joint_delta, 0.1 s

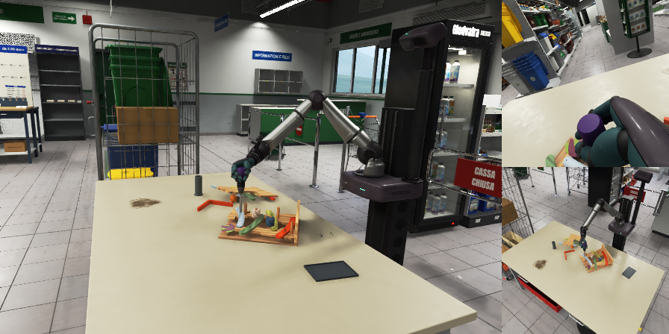R joints 42 48 21 88 78 41 -58, 667 -84 195, 22 81 -54, 97 -26 1, 0, tips 15 38 123, 23 53 124, 6 52 124, -10 44 56, -22 41 51. Torso joints 643. Base. Camera 1198 1263 573, -38 -90 -22, -92 38 3

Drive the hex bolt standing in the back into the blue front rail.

R500492500501498502508499t497510497i499497499m500498499r500499500l501500501 B500500500
